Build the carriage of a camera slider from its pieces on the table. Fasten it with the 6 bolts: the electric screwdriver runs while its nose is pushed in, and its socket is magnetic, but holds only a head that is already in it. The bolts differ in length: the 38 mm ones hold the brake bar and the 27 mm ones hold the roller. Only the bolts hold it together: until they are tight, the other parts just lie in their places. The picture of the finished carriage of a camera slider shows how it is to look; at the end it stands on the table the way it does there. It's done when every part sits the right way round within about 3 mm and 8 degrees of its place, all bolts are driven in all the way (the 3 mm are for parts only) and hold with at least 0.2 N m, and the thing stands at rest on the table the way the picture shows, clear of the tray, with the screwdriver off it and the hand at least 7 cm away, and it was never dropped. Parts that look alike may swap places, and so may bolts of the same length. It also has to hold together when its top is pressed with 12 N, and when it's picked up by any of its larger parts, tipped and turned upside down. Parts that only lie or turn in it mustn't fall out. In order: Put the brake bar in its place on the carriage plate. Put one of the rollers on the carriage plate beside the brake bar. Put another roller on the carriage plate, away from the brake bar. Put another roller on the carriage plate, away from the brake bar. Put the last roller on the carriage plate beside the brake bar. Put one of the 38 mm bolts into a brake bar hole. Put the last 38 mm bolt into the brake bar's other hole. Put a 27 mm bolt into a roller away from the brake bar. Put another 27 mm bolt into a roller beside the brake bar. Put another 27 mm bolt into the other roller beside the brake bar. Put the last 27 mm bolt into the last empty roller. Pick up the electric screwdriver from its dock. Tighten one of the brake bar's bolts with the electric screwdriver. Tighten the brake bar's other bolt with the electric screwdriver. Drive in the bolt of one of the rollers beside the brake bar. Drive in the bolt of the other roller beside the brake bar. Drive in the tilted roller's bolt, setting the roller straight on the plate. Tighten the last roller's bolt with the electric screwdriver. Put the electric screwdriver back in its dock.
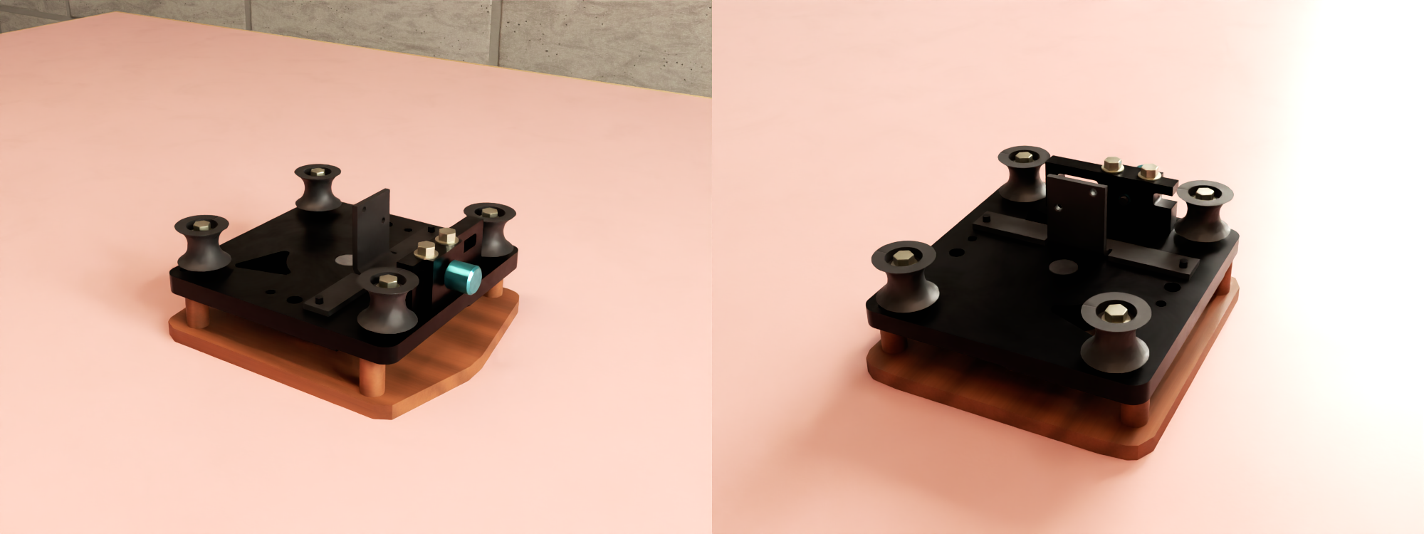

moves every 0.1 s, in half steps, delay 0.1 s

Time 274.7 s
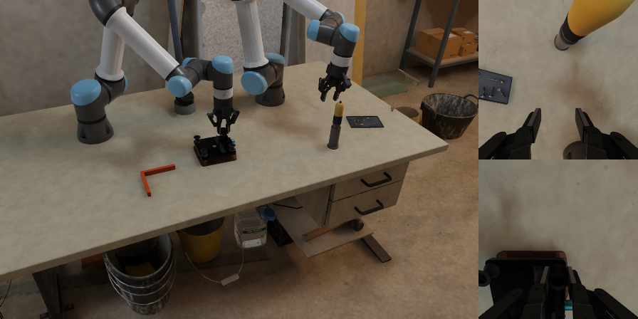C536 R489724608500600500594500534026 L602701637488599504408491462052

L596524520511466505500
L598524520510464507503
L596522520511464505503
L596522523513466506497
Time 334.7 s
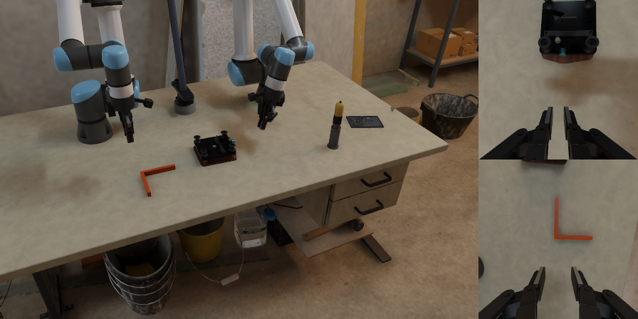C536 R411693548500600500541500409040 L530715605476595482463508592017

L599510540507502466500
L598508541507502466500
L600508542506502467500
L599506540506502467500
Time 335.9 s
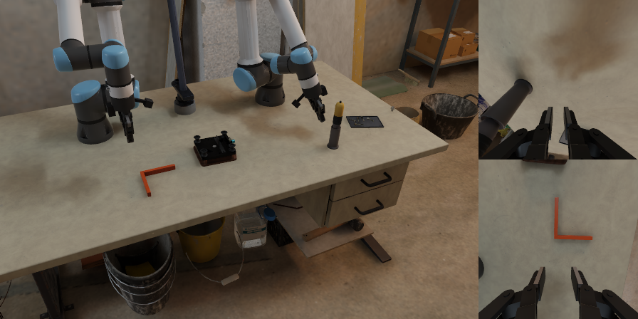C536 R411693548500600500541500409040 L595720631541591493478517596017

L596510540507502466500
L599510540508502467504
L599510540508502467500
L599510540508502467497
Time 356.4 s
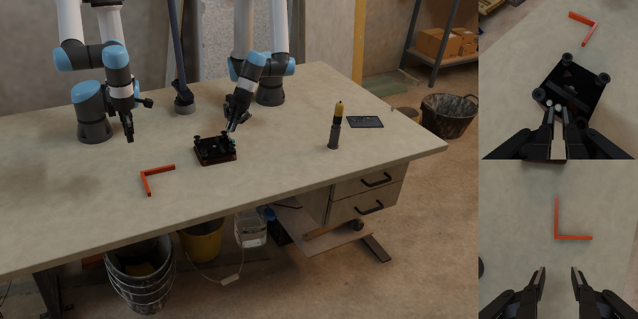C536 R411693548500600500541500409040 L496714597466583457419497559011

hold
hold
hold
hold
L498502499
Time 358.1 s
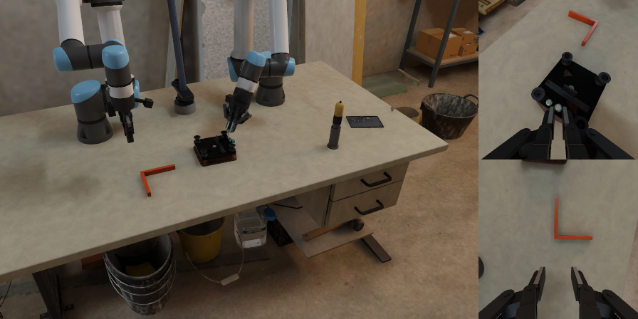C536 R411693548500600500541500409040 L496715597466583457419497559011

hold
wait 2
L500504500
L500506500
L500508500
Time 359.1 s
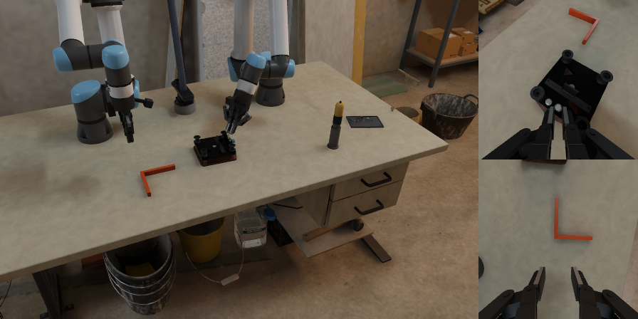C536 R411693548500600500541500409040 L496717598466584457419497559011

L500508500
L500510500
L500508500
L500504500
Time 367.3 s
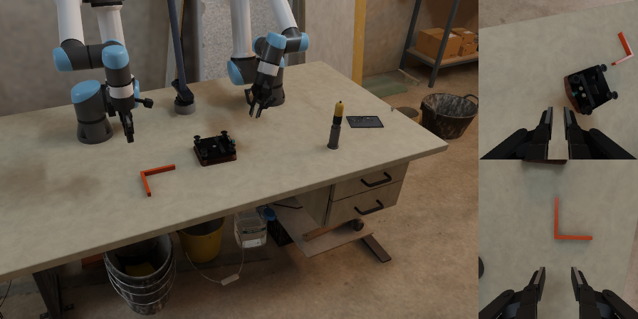C536 R411693548500600500541500409040 L523698601475591468404472497017

L598458510531434507504
L596458508531434504500
L594460509529434503497
L595460507528432502500
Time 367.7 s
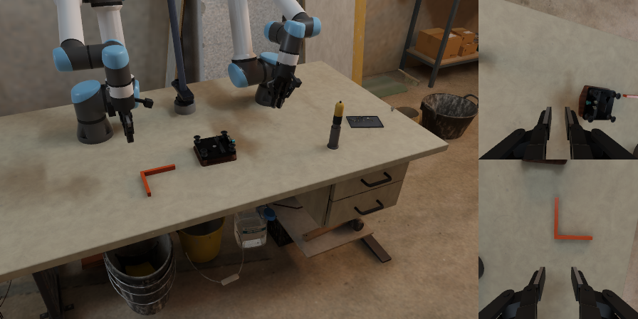C536 R411693548500600500541500409040 L544689603483596479420474446021

L596462508524430500500
L597462511524428497500
L596464516521428495500
L594474519515428493500
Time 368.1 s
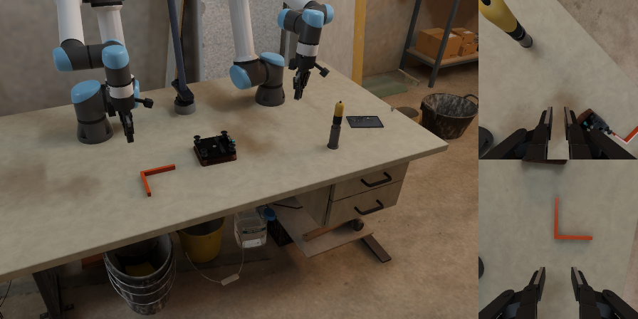C536 R411693548500600500541500409040 L567679606492599490466487407018

L591484524510426492500
L590496528506426492500
L588506534500426490500
L586516538494426488500
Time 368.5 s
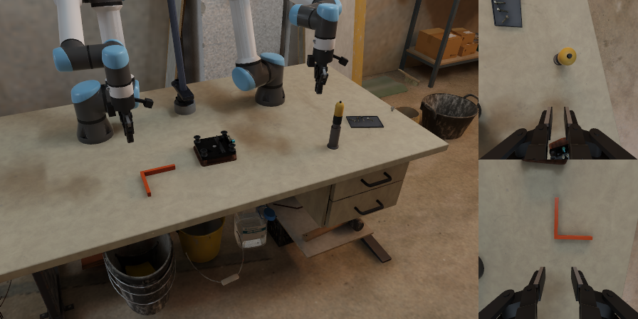C536 R411693548500600500541500409040 L584678611501600492513492401018

L584526541487426486500
L582540550482428487500
L577548554475432490500
L574552554472434491500
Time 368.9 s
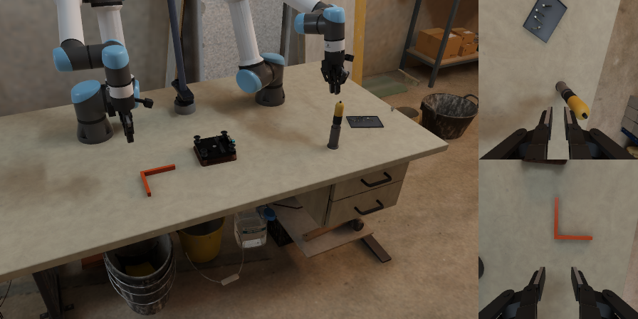C536 R411693548500600500541500409040 L604686622516597484566478428018

L572554555471436492500
L570554553467436494500
L568554552463438497500
L567556554462440498500
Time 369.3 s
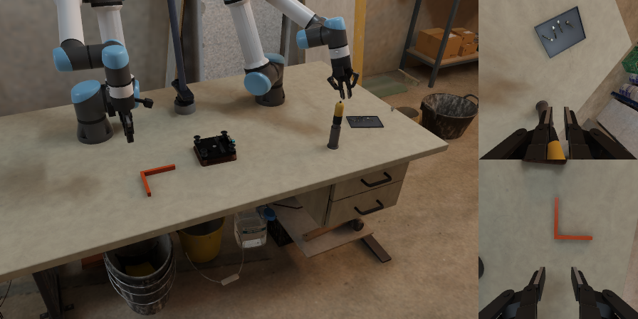C536 R411693548500600500541500409040 L617695633527592473588465468018

L567556554461442500500
L567556551460444501500
L568556552458444505500
L567556554455446505500
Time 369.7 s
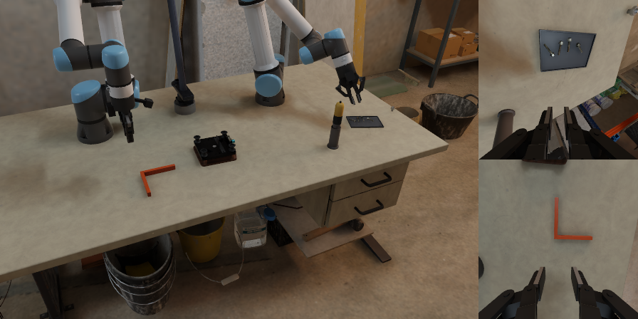C536 R411693548500600500541500409040 L632707644540584462592465518018

L567556554454448507500
L566554553453450509500
L561556549453456509500
L552562544458464508500
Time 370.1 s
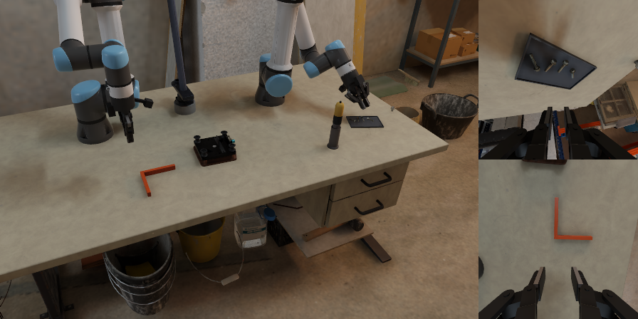C536 R411693548500600500541500409040 L646719656551572453578485561018

L539560532469474506500
L520548514483486500500
L507534505493496500500
R500500500 L502518501
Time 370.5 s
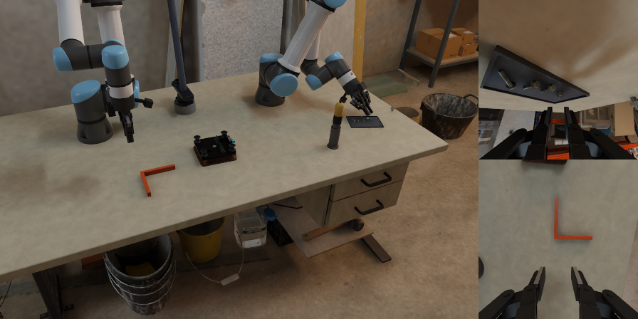C536 R411693548500600500541500409040 L653730661556565449567501574018

hold
hold
hold
R500500500 L500500500
hold
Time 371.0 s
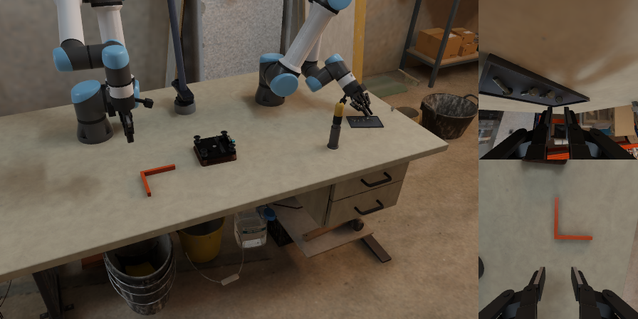C536 R411693548500600500541500409040 L653731661556565448567501574018

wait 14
L502504501
L504508501501500498500
L504510501
L502512501
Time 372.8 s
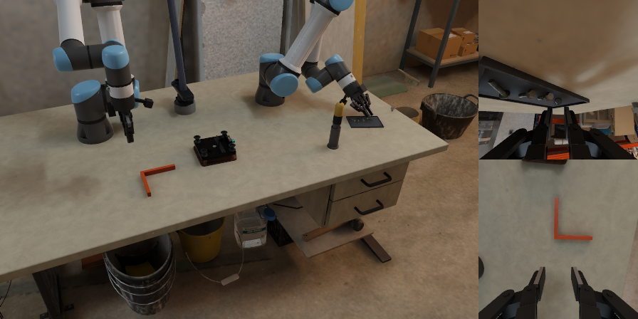C536 R411693548500600500541500409040 L654733661556565448568500574018

L502510501
L503508499
L503506499
L502506501
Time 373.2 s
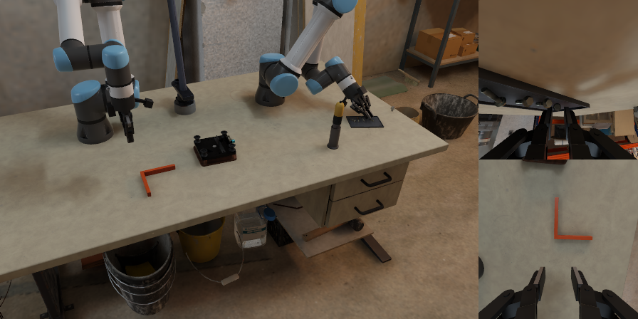C536 R411693548500600500541500409040 L654735661556565448567500574018

L500504500
L500504500
L500506500
L500500500
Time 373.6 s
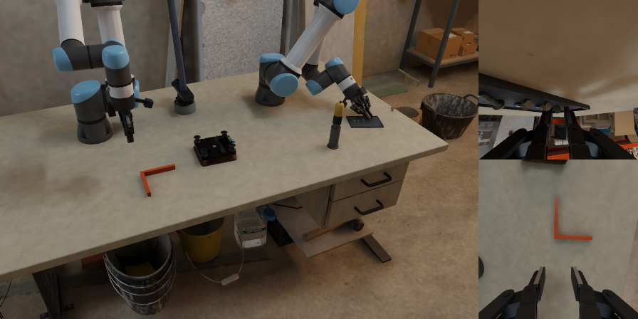C536 R411693548500600500541500409040 L654735661556565448568500574018

hold
hold
hold
hold
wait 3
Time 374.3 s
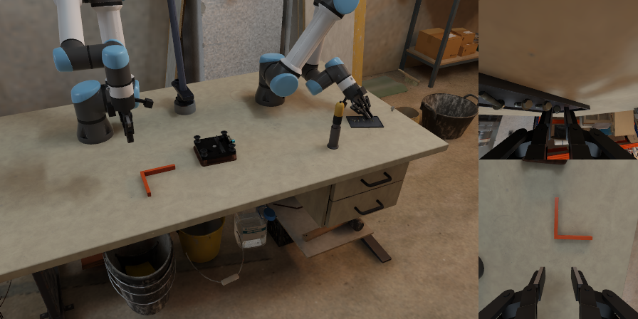C536 R411693548500600500541500409040 L654735661556565448567500574018

L499500502
L497500501500500500482
hold
hold
hold
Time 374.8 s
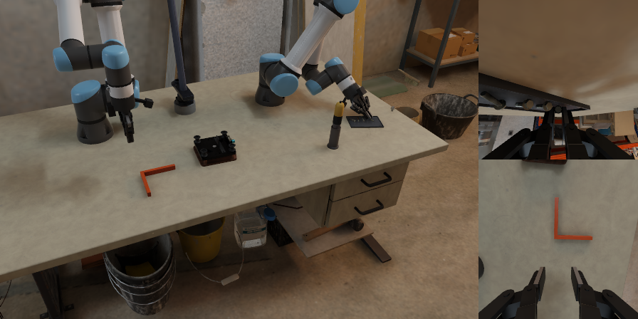C536 R411693548500600500541500409040 L654735661556565448567500574010

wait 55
L497484501
L494462498
L483442486510506500500
L468430473520514499500
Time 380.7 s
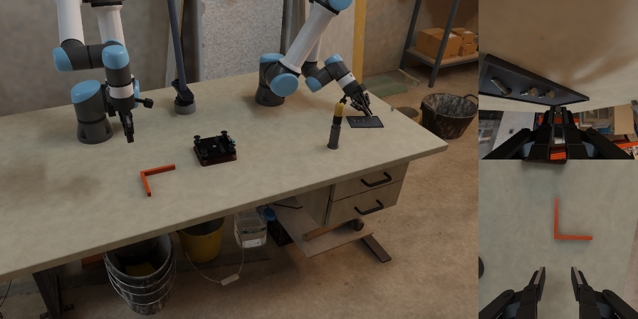C536 R411693548499600500541500409040 L653730661556565448568500573010

L456428462529518501500
R500500500 L450430453532522503500
L447432446535526502500
L445436442535528502500
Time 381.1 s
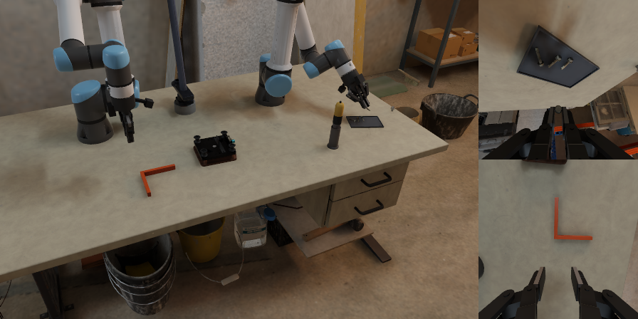C536 R411693548499600500541500409040 L643714652549574454578485560010

L443436441532528503500
L443434446529528503500
L442434447528530505500
L440438446528532505500
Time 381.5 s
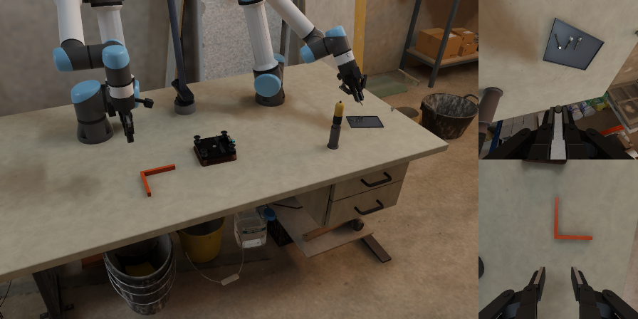C536 R411693548499600500541500409040 L629699638538586465590473534010

L436440446528534505500
L430446447527538504500
L423452449525542503500
L420462454522542503500
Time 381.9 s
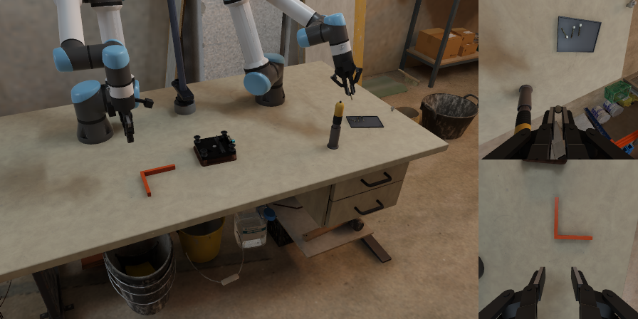C536 R411693548499600500541500409040 L616688628529592473596471506010

L415470458519544501500
L410478457517548500500
L408484458516550499500
L405492461513548499500
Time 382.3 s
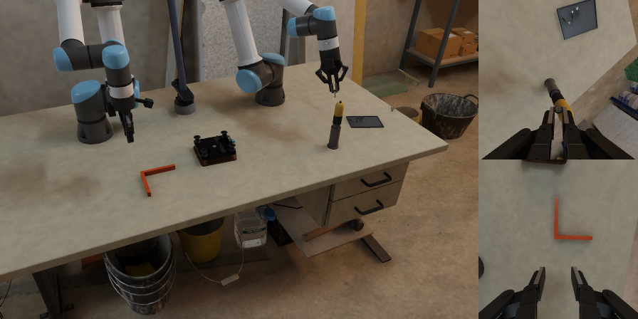C536 R411693548499600500541500409040 L597681618522595479591472469010

L403496464511550498500
L405500468511550498500
L405502468509550497500
L402504466509550497500
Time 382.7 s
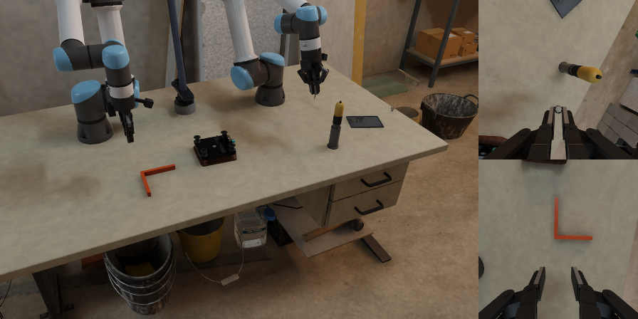C536 R411693548499600500541500409040 L576680611518596480572474435011

L400504465508550496500
L401506468507552497500
L401504468507552497500
L404504467507550497500
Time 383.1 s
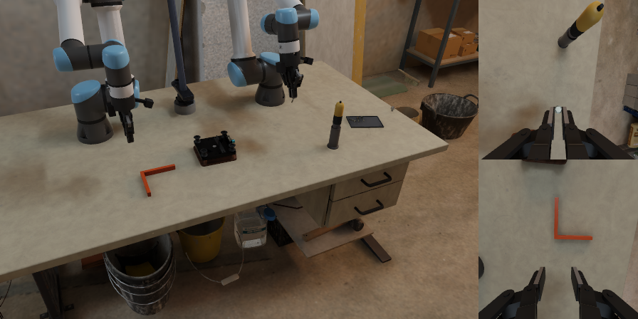C536 R411693548499600500541500409040 L551680603514597481536477409011

L405504468505550496500
L403508472503552495500
L402510476502550494500
L400516482500548493500
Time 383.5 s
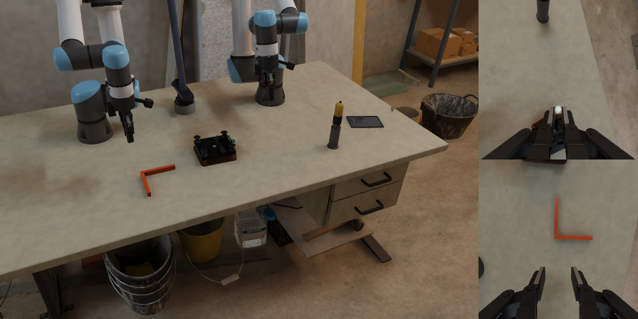C536 R411693548499600500541500409040 L530681597511597480498480402011

L401522485498548492500
L401526488497548491500
L405530493494546488500
L407536497492546487500
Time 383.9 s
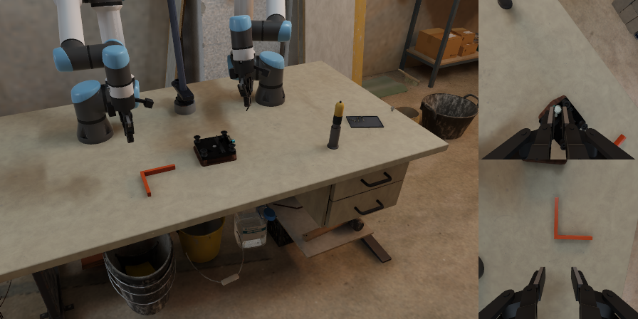C536 R411693548499600500541500409040 L511685595511596475466480408011

L407540501490544486500
L404544504490542483500
L406544505488540482500
L409546508489538480500
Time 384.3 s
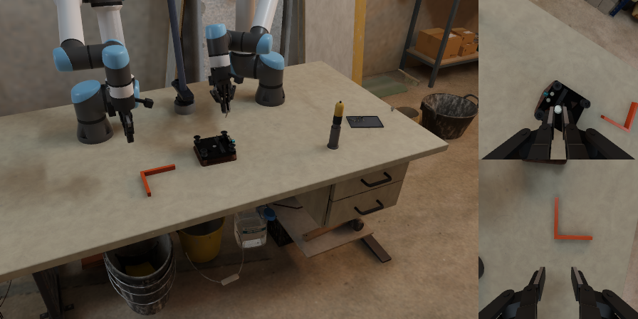C536 R411693548499600500541500409040 L490693595514593465435482426011

L412548512489538480500
L412550514490538479500
L420552513490534479500
L431556508491528482500
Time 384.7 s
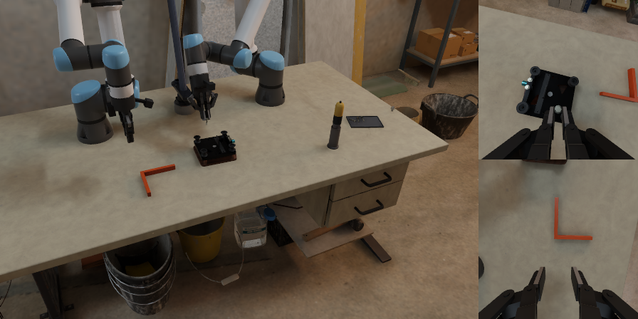C536 R411693548499600500541500409040 L470703598517587454415490448011

L455554505495518489500
L482546502498508496500
L496530499
hold
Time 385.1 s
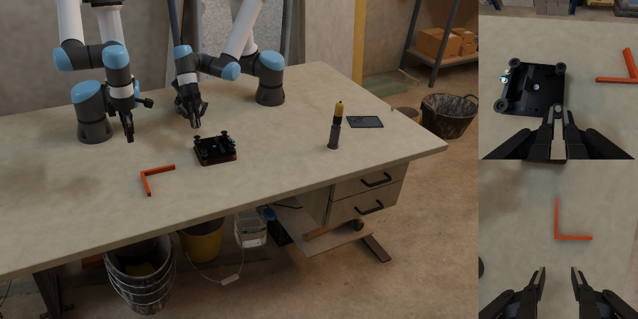C536 R411693548499600500541500409040 L462713599519584449409495459011

hold
hold
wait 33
L500508500
L499520502
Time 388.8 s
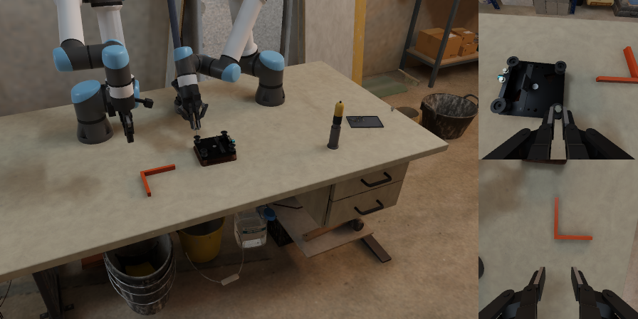C536 R411693548500600500541500409040 L462714599518584449409495459011

L499522502
L501512503
hold
L500500500
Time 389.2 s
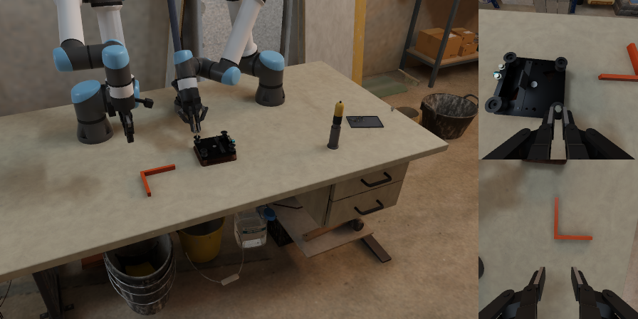C536 R411693548500600500541500409040 L462717599518584449409495459011

hold
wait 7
L498502499
L498504499
L498504499
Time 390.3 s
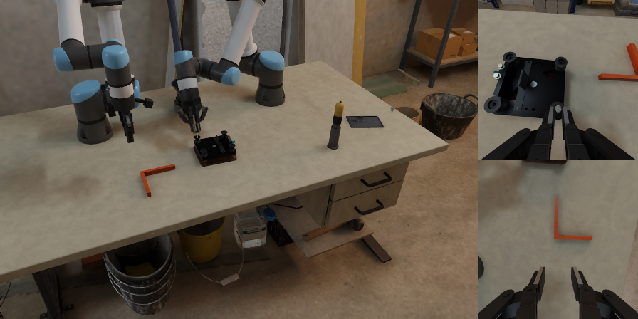C536 R411693548500600500541500409040 L462718599518584449409495459011

L499504502
L501504503
L502506501
L500510500
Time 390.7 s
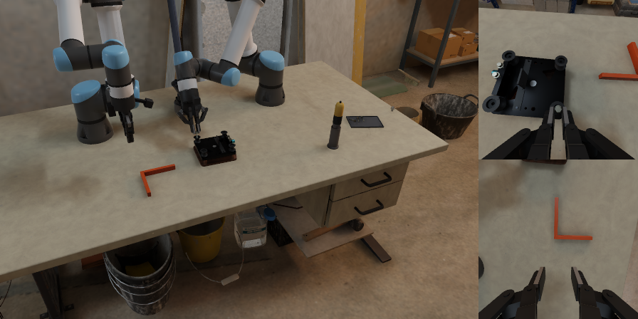C536 R411693548500600500541500409040 L462719599518584449409495459011

L500510500
hold
hold
hold
hold
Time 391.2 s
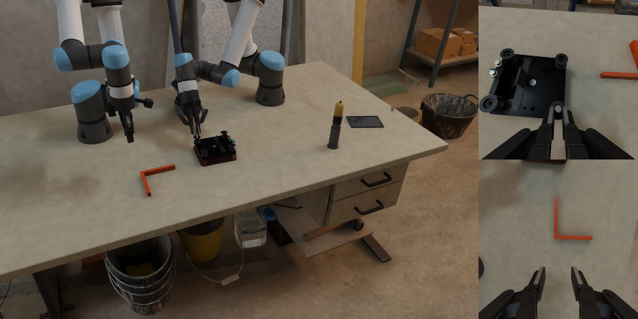C536 R411693548500600500541500409040 L462720599518584449409495459011

hold
L500500500500500500514
L500500500500500500506
hold
hold
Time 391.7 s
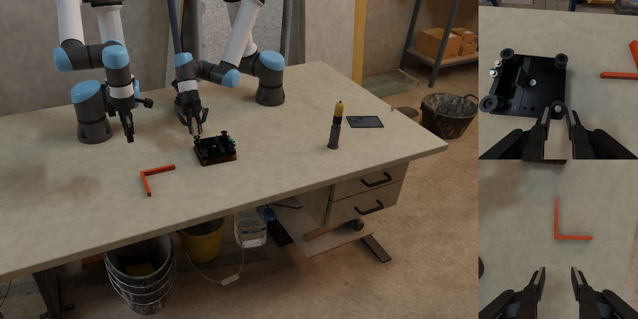C536 R411693548500600500541500409040 L462720599518584449409495459015

hold
hold
hold
hold
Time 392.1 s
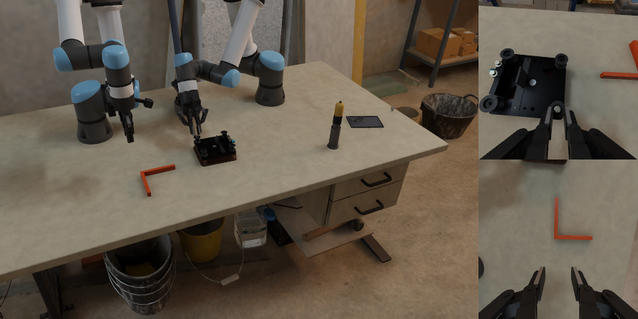C536 R411693548500600500541500409040 L462720599518584449409495459017

hold
hold
hold
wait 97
L500496500
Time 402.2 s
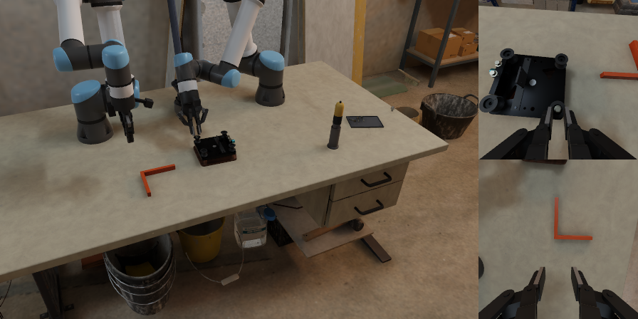C536 R411693548500600500541500409040 L462720599518584449409495459017

L504478501
L514458505502500501500
L541454514509498504500
L569462523517496507500
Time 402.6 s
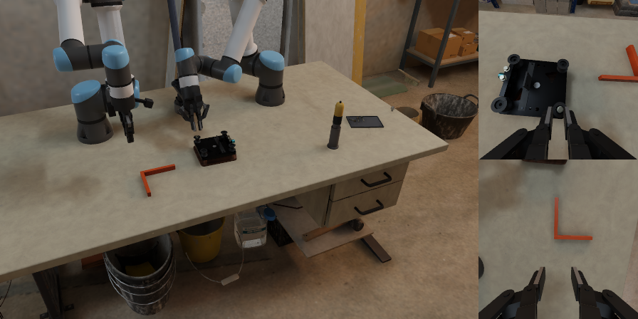C536 R411693548500600500541500409040 L465714600517585450409494459017

L584472529520496509500
L592480532520494509500
L599484532520494509500
L600486531523494509500
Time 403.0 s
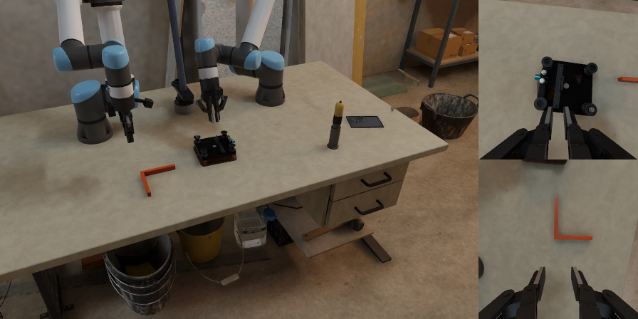C536 R411693548500600500541500409040 L483708607513592463411494455017

L599490530523492509500
L599492530521492508500
L599492530520494506500
L599492530520494506500
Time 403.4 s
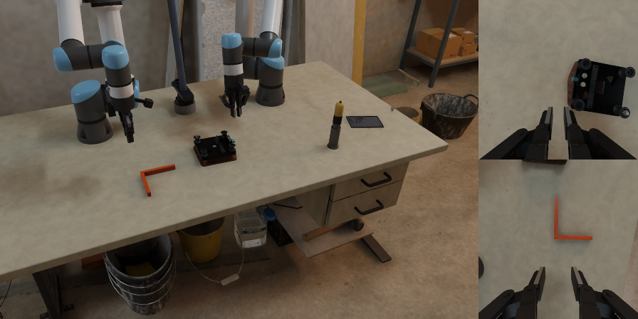C536 R411693548500600500541500409040 L505706613507597478414495450017

L596494533519494508500
L597496536519494508500
L598496534520492506500
L600498531518492505500
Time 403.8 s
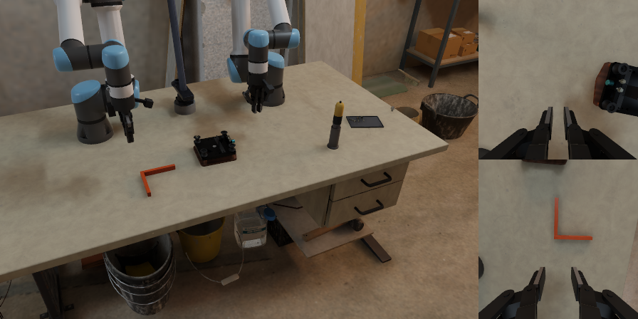C536 R411693548500600500541500409040 L526705620500600491416495446017

L603500530518494505500
L600502531518494505500
L602502529518494505500
L600500528518494505500
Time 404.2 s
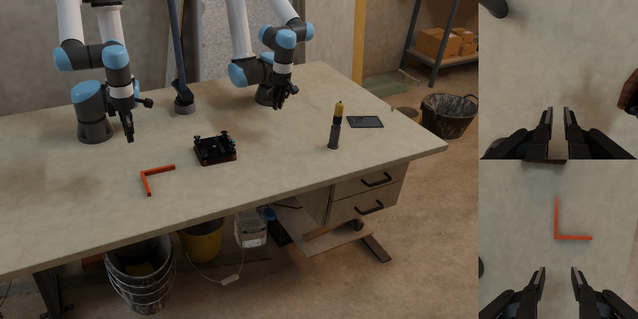C536 R411693548500600500541500409040 L550705628494600504419498441017

L599500530518494505500
L600500531518494505500
L602502532520494506500
L599504530521494508500
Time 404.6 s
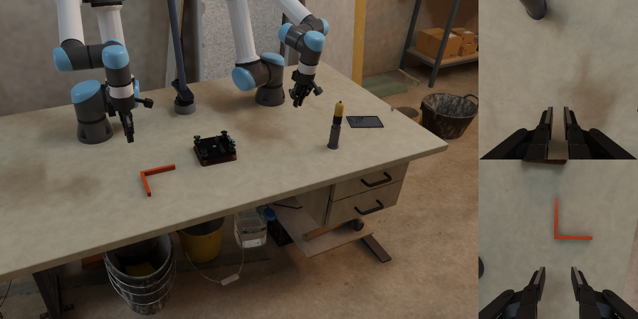C536 R411693548500600500541500409040 L569705633489598515422500438017

L599510530521494508500
L597516528521496508500
L600520528523496509500
L598522527525494510500
